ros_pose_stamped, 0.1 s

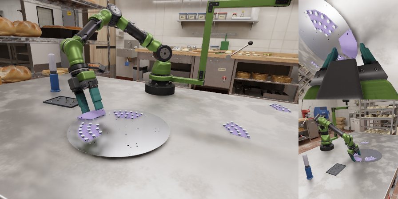R 470 -88 35, 8 41 -91, -19 -89 -41, 72. Camera 933 319 263, -88 -36 -30, -39 92 5
pose: {position: {x: 0.4704, y: -0.0875, z: 0.0349}, orientation: {x: -0.972, y: 0.103, z: -0.020, w: 0.211}}
gripper: {position: 0.0719}

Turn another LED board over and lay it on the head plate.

pose: {position: {x: 0.4685, y: -0.0940, z: 0.0415}, orientation: {x: -0.942, y: 0.100, z: -0.031, w: 0.318}}
gripper: {position: 0.0668}
